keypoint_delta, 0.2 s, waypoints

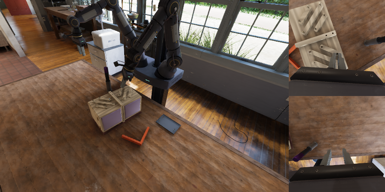R -473 434 993, 0 100 0, -76 0 65, 36. L -125 522 707, -35 93 -10, -28 0 96, 6. Base. Camera 725, 3 65 76, 100 -5 0

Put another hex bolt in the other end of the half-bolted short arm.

R500500500 L500502500501500495498500506 B500500500
